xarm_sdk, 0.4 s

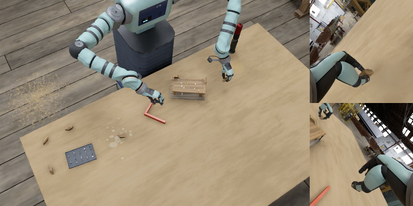R 593 -261 192, 28 12 -95, 74 61 29, 16, tips 12 19 104, 12 59 105, 5 37 63. L 604 201 80, 0 0 -100, -100 -8 0, 5, tips 12 -27 104, 13 -52 105, 6 -38 53. Base. Camera 1254 -687 1492, -44 27 -86, 53 85 0
right.set_servo_cartesian([592.9, -260.9, 192.3, 163.3, 4.8, 128.3])
right.set_gripper_position(169)
right.move_thumb(12.1, 19.4, 104.0)
right.move_index(12.4, 59.4, 105.0)
right.move_middle(5.5, 36.7, 62.6)
left.set_servo_cartesian([604.0, 200.7, 80.3, -179.9, -0.1, -85.5])
left.set_gripper_position(56)
left.move_thumb(12.3, -26.9, 104.0)
left.move_index(13.0, -51.6, 104.9)
left.move_middle(5.5, -38.1, 52.7)
base.move(0.0, 0.0, 0.0)

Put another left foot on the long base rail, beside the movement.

right.set_servo_cartesian([590.1, -323.2, 168.6, 169.2, 8.3, 113.1])
right.set_gripper_position(185)
right.move_thumb(12.1, 18.4, 104.0)
right.move_index(12.4, 60.4, 105.0)
right.move_middle(5.4, 36.5, 61.9)
left.set_servo_cartesian([604.0, 119.9, 123.9, -180.0, 0.1, -102.4])
left.set_gripper_position(0)
left.move_thumb(12.9, -35.9, 101.7)
left.move_index(14.1, -42.2, 101.9)
left.move_middle(5.5, -38.1, 52.6)
